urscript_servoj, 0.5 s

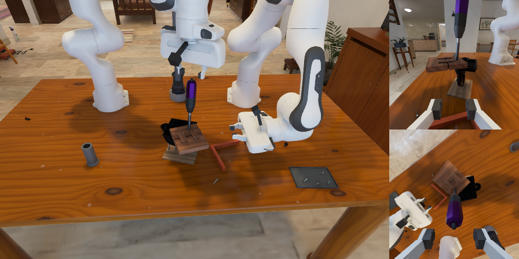R joints 24 1 22 113 -4 64 80, 461 43 364, 7 -2 -100, -52 -85 -2, 56. L joints -10 29 3 136 83 90 15, 481 201 134, 0 -100 0, -100 0 0, 34. Camera 1118 3 669, -78 6 -63, 7 100 1
servoj([0.4165, 0.0203, 0.3904, 1.9709, -0.0727, 1.1169, 1.3912]) # right
rq_move(78) # right
servoj([-0.1743, 0.5055, 0.0544, 2.3814, 1.4435, 1.5767, 0.2560]) # left
rq_move(147) # left

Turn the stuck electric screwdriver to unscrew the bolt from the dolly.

servoj([0.4252, 0.0159, 0.3927, 1.9870, -0.0915, 1.1096, 1.7545]) # right
